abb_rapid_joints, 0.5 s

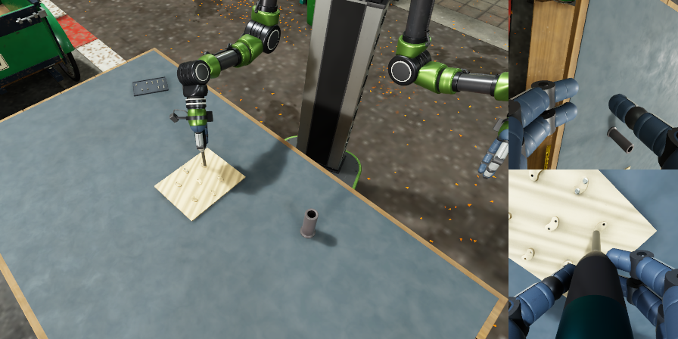R joints 11 5 98 27 -72 138, 552 -259 129, 2 2 -100, -87 -50 -3, 20, tips 0 -20 145, 12 19 146, -12 16 146. L joints 68 1 112 70 -86 114, 400 542 257, 54 -8 -84, 82 -15 55, 26, tips 0 22 146, 12 -21 147, -12 -21 147. Torso joints 699. Base. Camera 1194 251 992, -56 -28 -78, -44 90 0
T_ROB_R: MoveAbsJ [10.9,5.0,98.1,27.4,-71.6,137.9], vmax, fine, tool0;
T_ROB_R: g_MoveTo 20.1;
T_ROB_R: Set_thumb [0.0,-19.6,144.5];
T_ROB_R: Set_index [11.5,18.9,145.7];
T_ROB_R: Set_middle [-11.5,16.4,145.8];
T_ROB_L: MoveAbsJ [68.3,1.3,111.6,70.0,-85.9,114.3], vmax, fine, tool0;
T_ROB_L: g_MoveTo 25.8;
T_ROB_L: Set_thumb [0.0,22.1,145.7];
T_ROB_L: Set_index [11.5,-20.9,146.8];
T_ROB_L: Set_middle [-11.5,-20.7,146.7];
Set_torso [698.6];
Set_base [0.0,0.0,0.0];

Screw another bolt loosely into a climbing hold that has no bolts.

T_ROB_R: MoveAbsJ [11.0,4.9,97.5,27.6,-71.2,137.6], vmax, fine, tool0;
T_ROB_R: g_MoveTo 5.6;
T_ROB_R: Set_thumb [0.0,0.5,136.7];
T_ROB_R: Set_index [11.5,0.9,137.9];
T_ROB_R: Set_middle [-11.5,0.0,139.0];
T_ROB_L: MoveAbsJ [68.2,1.4,111.7,70.0,-85.8,114.4], vmax, fine, tool0;
T_ROB_L: g_MoveTo 26.0;
T_ROB_L: Set_thumb [0.0,22.2,145.6];
T_ROB_L: Set_index [11.5,-20.2,146.8];
T_ROB_L: Set_middle [-11.5,-20.7,146.6];
Set_base [0.0,-0.1,0.0];
